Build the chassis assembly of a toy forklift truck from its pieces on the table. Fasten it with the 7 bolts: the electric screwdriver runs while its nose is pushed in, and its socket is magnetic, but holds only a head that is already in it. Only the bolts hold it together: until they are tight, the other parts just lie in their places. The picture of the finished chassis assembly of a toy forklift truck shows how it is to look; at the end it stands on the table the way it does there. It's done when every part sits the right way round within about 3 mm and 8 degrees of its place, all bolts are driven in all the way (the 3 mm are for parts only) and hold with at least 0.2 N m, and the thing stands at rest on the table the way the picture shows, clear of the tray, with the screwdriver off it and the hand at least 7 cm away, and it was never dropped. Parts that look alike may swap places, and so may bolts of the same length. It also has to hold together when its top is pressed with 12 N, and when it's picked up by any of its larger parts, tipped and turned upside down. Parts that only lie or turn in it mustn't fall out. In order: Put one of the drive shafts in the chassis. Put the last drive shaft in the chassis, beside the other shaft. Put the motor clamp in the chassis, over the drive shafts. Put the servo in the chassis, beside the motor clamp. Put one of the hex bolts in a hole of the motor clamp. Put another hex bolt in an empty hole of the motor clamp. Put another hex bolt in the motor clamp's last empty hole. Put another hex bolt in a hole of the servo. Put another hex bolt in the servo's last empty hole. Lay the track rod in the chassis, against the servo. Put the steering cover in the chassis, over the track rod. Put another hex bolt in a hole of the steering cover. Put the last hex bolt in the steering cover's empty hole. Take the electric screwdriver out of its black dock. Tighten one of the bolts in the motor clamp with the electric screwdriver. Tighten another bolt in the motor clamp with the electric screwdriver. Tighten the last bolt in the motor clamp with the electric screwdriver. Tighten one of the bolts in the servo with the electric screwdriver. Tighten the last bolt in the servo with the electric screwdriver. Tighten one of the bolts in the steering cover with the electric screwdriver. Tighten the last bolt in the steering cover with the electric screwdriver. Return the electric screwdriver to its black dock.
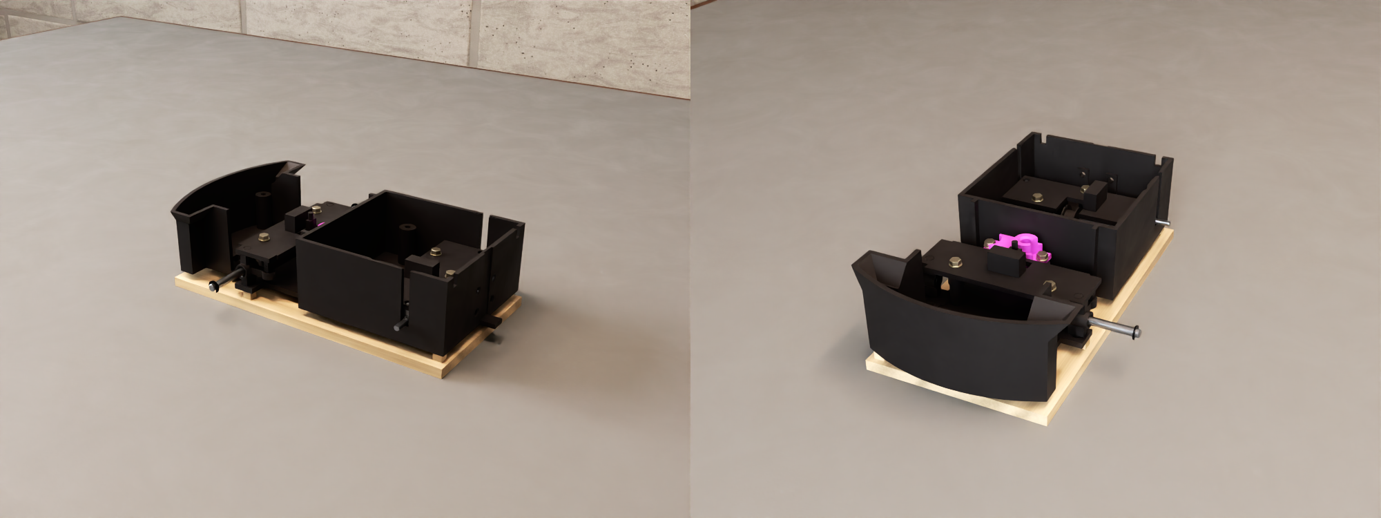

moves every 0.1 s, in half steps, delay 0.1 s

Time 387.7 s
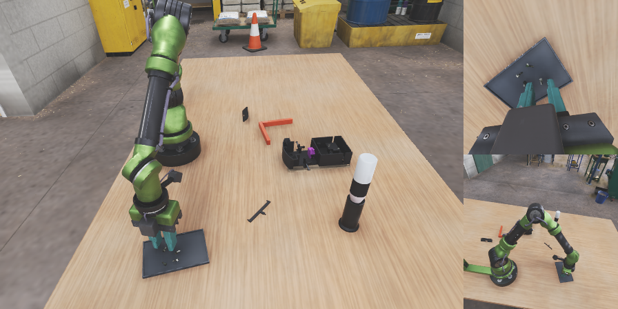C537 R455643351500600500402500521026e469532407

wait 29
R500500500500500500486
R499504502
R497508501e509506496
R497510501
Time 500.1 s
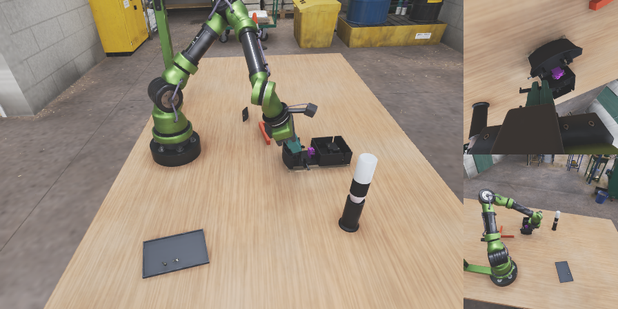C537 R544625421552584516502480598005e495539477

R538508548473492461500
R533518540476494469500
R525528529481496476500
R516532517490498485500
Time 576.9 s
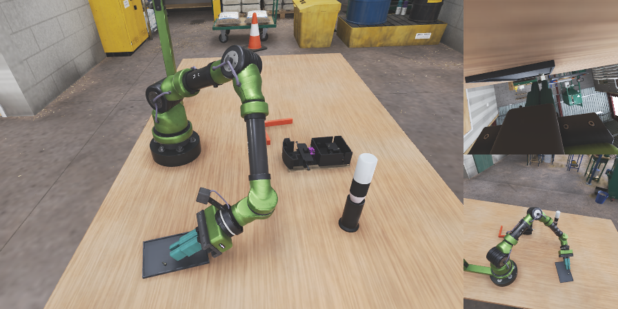C537 R464637343415548480522497402006e503557412

R575470529480512478500
R591472537476514473500
R598474546474518468500
R602474550475520466500
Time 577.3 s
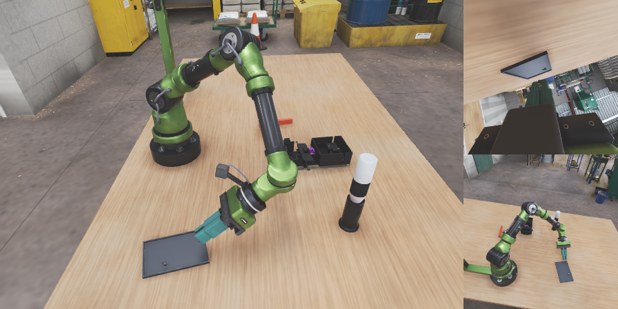C537 R482631351424561479509477403006e503549421

R602478559475522466500
R597482568475524466500
R593484572477524467500
R589486575479524466500e494474554
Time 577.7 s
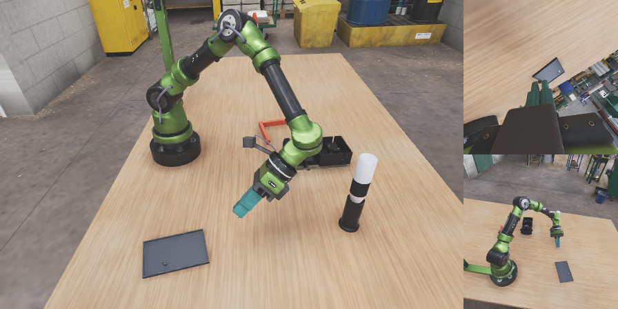C537 R503626365437574478485460410006e502542432

R584490577480526465500
R578494578482528466500
R574496583485530465500
R568494589485532465500
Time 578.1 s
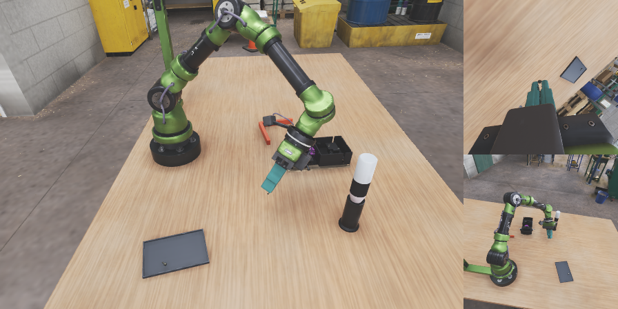C537 R520625382454586478456456421006e499537442

R564494593487532466500
R562498597489532465500
R559502597490534463500
R554504599492534464500
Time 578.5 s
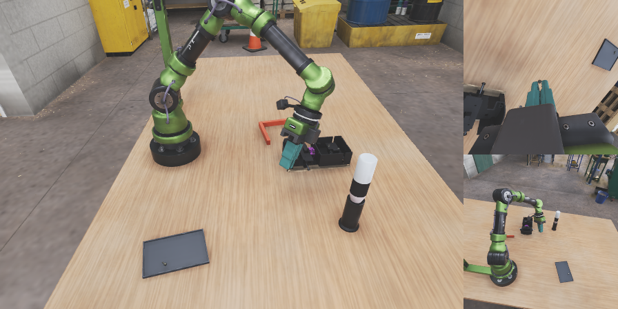C537 R532624400470593478432463437006e495533450

R552504603496534466500
R554504606497536467500
R550508606498536465500
R538512602500534466500
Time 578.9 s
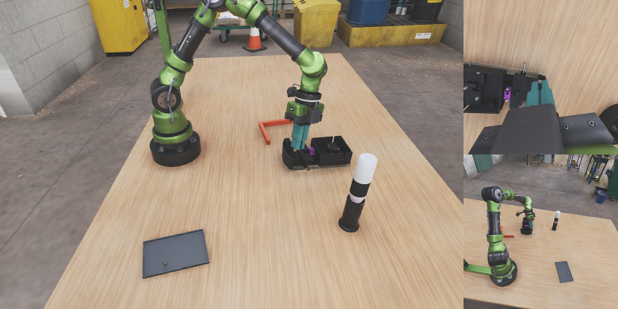C537 R545626425491598480409484461006e489529462

R526520587502530471500
R516530563502522479500
R507534538502512488500
R502532517
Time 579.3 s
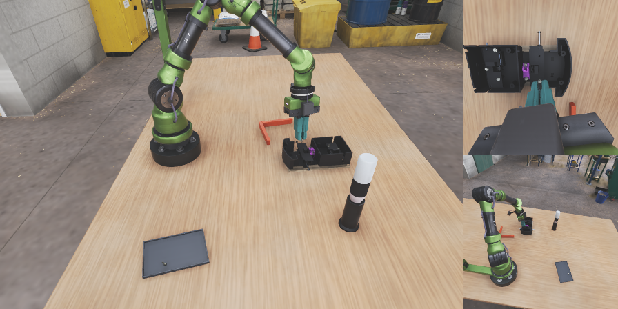C537 R549630439503598481403499476006e486529468

R500522504
hold
R501502498
hold
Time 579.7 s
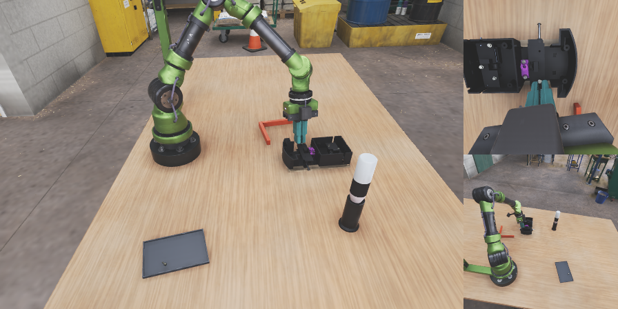C537 R549634440504598482403500477006e488530469

hold
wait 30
R498504499
R496508500
hold
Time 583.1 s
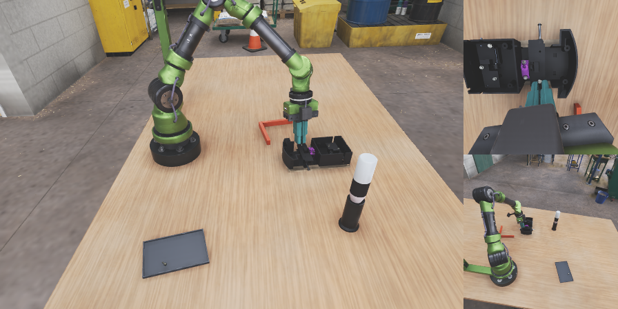C537 R549635440504598482403500477006e488530469

R500504500
R500504500
hold
hold
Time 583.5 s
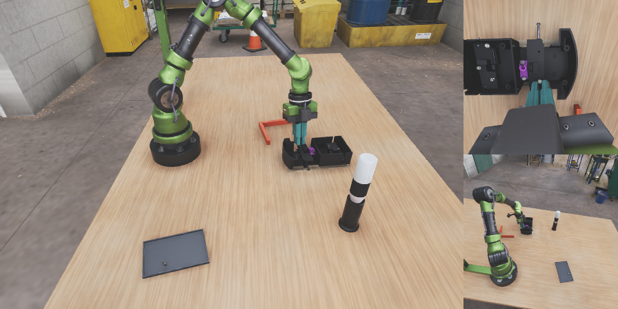C537 R549635440504598481403500477006e488530469

hold
hold
hold
hold
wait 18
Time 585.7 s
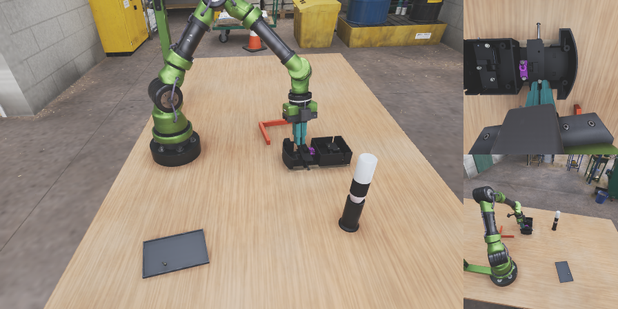C537 R549635440504598481403500477006e488530469

hold
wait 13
R500502500
R502502501
hold
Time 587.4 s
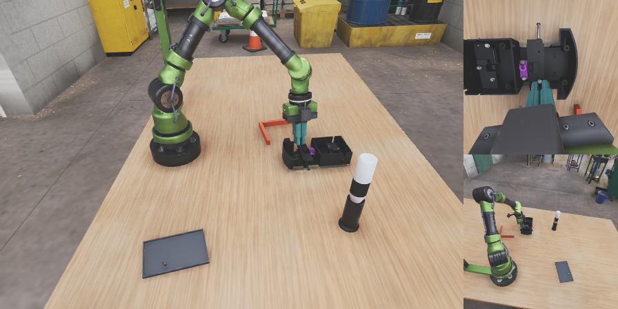C537 R549635440504598481403500477006e488531469

hold
R502500501
hold
R502500501
hold
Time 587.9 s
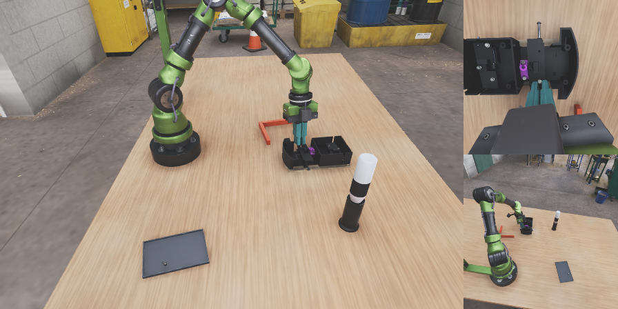C537 R549636440504598481403500477006e489531469

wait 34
R502500501500500500514
R502500501500500500504
hold
hold
hold
hold
hold
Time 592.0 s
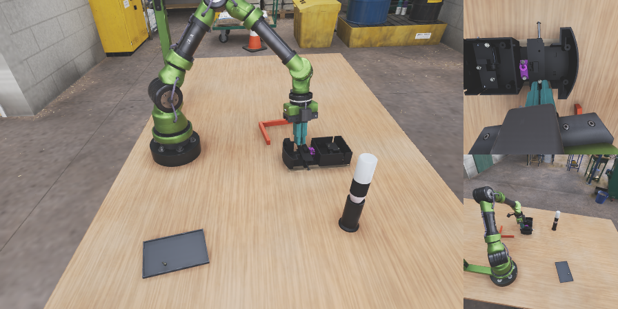C537 R549636440503598481403499477006e489531469

hold
hold
hold
hold
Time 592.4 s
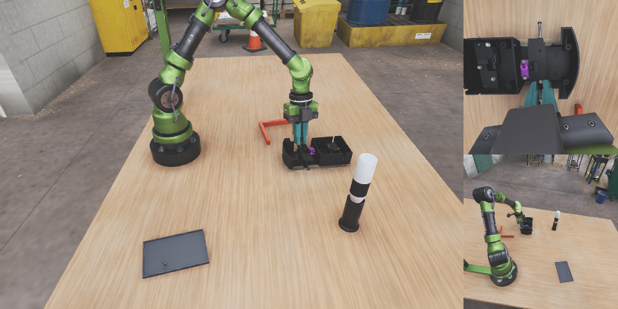C537 R549636440504598481403499477010e489531469

hold
hold
hold
hold
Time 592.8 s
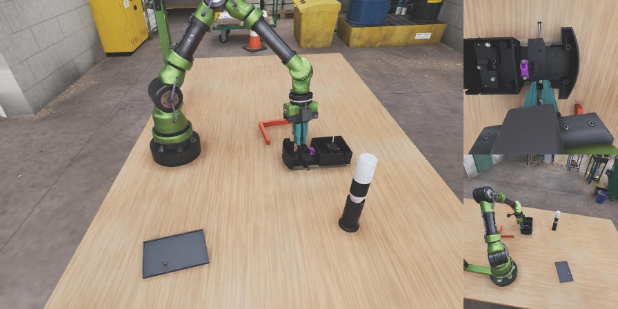C537 R549636440504598481403500477010e489531469

hold
hold
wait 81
R498482499
R496460498
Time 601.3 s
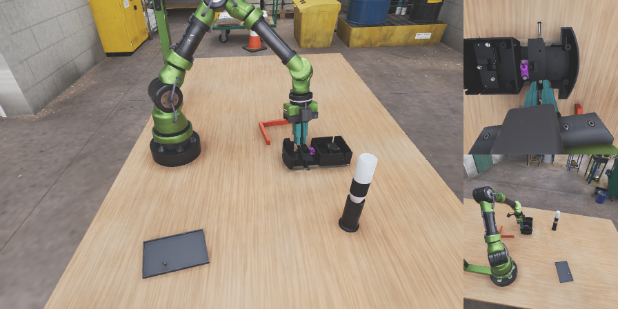C537 R549635440504598481403499477010e489531469

R495458484502498501500
R491470466505496507500
R483482439510492512500
R472492417514488516516
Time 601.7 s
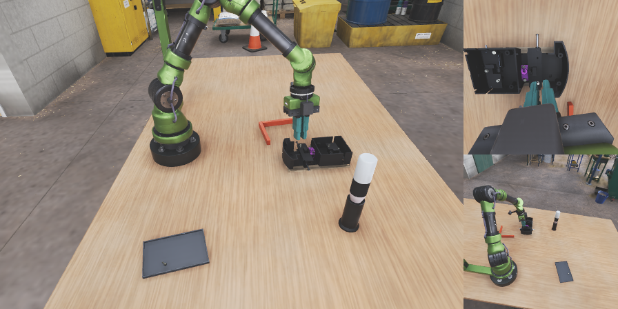C537 R547627433500599485404496474010e486528463

R463498403517488518500
R462500402517486518500
R457502402517486518500e529518445
R453504405519486519500
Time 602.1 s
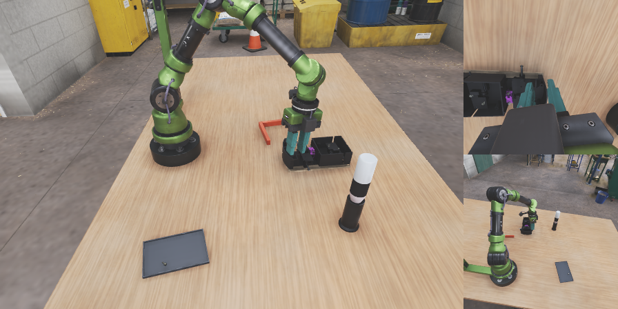C537 R538627412487599498408487464026e491530451

R450504407519486519500
R446504410518486517500
R442504413519486515500
R440506418521488516500
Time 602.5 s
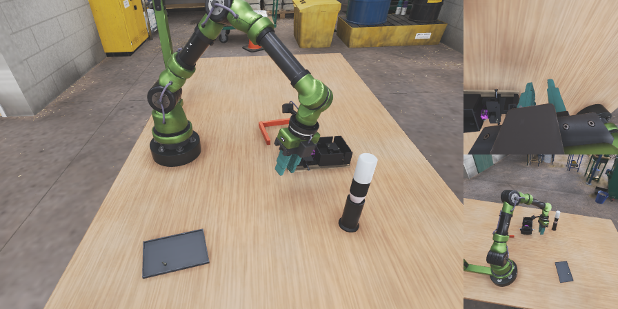C537 R527628392474596510414482452026e496535437

R438508421521488516500
R435506422521486516500
R427508425522486514500
R420510430522488514500
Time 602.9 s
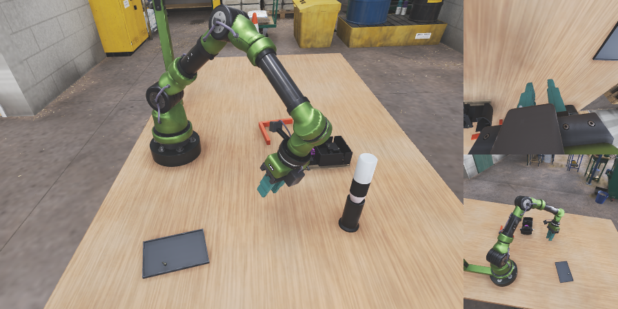C537 R513629376462590523421482441026e498542421

R417512435520490513500
R418510438520490513500
R416510437523488512500
R413512438523490512500
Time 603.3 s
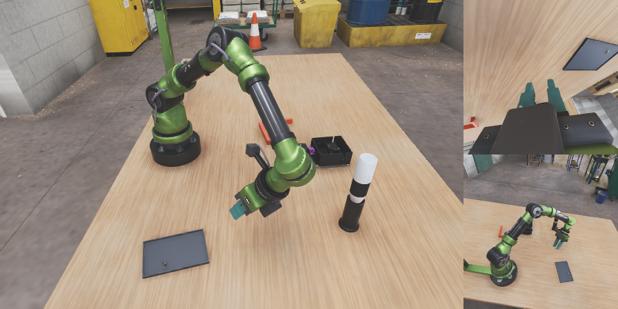C537 R497631364453582532427484434026e496548411

R409510442523490512500
R408508447522490510500
R410508447522492510500
R412512448522492510500
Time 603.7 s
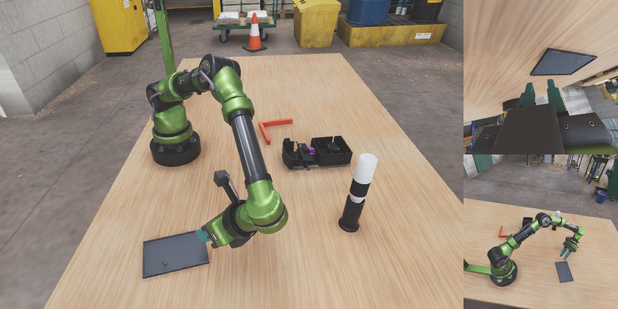C537 R475634350444570543433492426026e490562394

R414516457522492510500
R416520466520492509500
R434522476515494506500
R458522485508498502500
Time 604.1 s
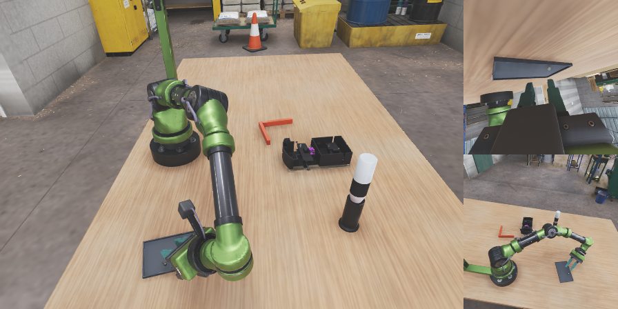C537 R459637343438561550437498423026e484571386

R481516492504498502500
hold
hold
hold
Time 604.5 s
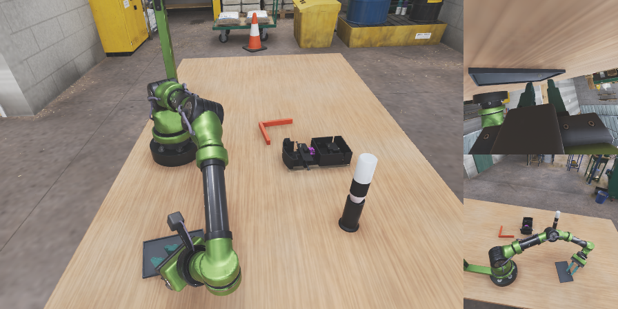C537 R456640341437559550438500422026e482576383

R500500500
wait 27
R500500500500500500484
hold
hold
hold
hold
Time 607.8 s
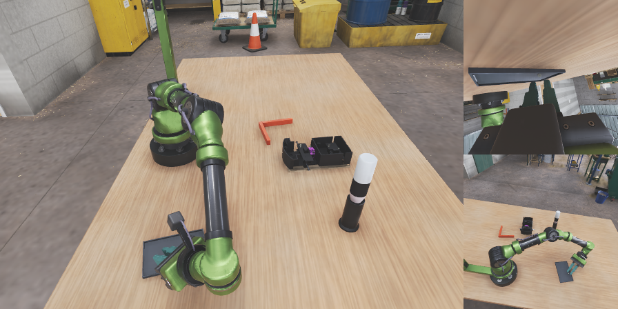C537 R456640341437559550438500422010e482576383

R500506500
R498514499
R498516499
R500510500e506512501
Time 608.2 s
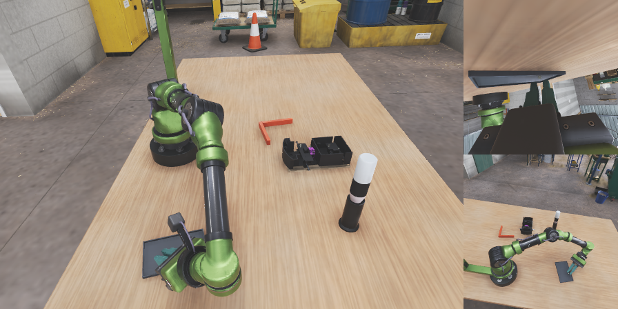C537 R455642341437559550438500422010e481577383

R500506500
R501504498
Re506506501
hold
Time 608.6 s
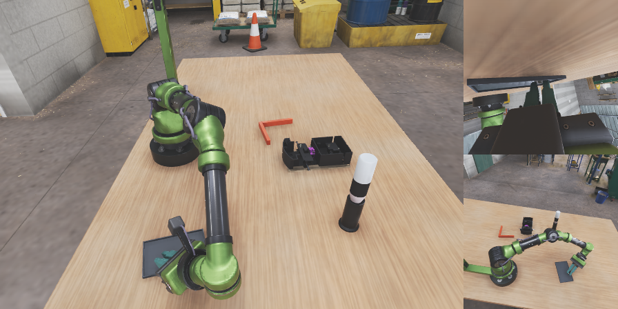C537 R455643341437559550438500422010e482578383

hold
hold
R500500500500500500490
hold
hold
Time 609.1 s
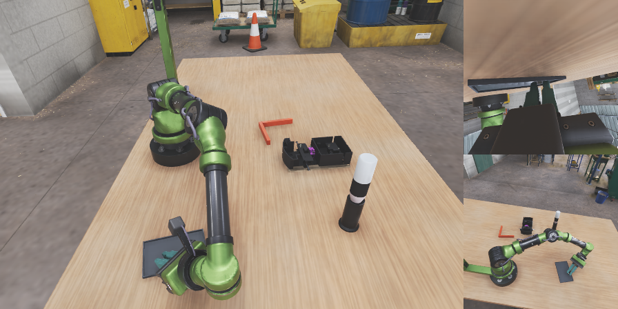C537 R456643341437559550438500422008e483579383

hold
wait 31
R500498500
R499492502
R501484503
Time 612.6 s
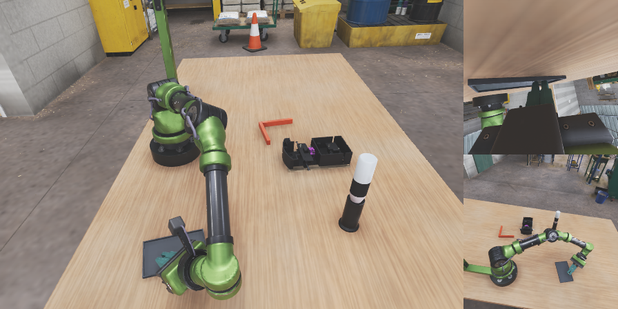C537 R456642341437559550438500422005e483578383

R505476503501500498500
R514472508504496493500
R542470520511488483500
R568474534518478471500
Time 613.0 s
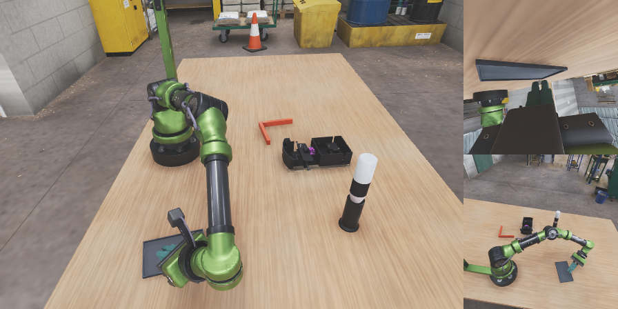C537 R460636343438561550441507419005e485572386

R589478545523472462500
R599482553525468457500
R599484557525464454500
R597486561525462454500
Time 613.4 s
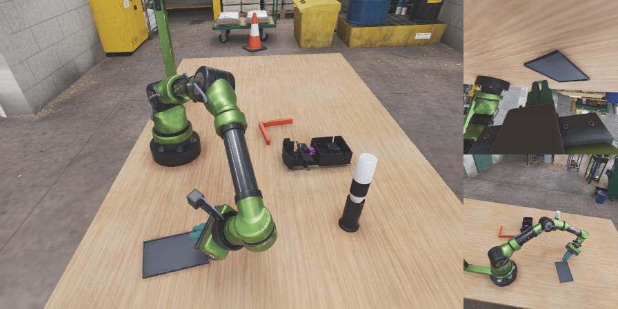C537 R477633353446569548464532413005e488563392

R595488564522460455500
R591490567520458454500
R590490569520456454500
R590488569518454453500
